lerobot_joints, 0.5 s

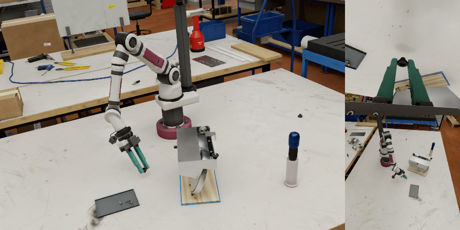R joints 60 40 118 46 43 -153, 278 -239 39, 43 26 -87, -51 86 0, 21. Camera 1382 -471 818, -85 29 -45, 37 92 -10
{"j1.pos": 60.3, "j2.pos": 40.5, "j3.pos": 117.9, "j4.pos": 46.2, "j5.pos": 42.7, "j6.pos": -152.8, "grip.pos": 26}

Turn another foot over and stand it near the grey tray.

{"j1.pos": 59.7, "j2.pos": 44.3, "j3.pos": 117.2, "j4.pos": 51.3, "j5.pos": 40.5, "j6.pos": -157.0, "grip.pos": 0}
